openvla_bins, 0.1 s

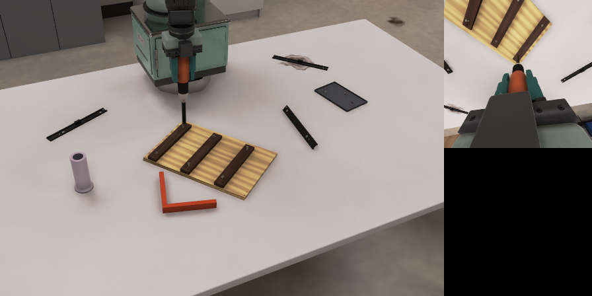R -104 -195 1332, -2 78 63, -95 18 -26, 35. Camera 884, 2 -78 -63

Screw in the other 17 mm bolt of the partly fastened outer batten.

127 128 130 128 128 128 0
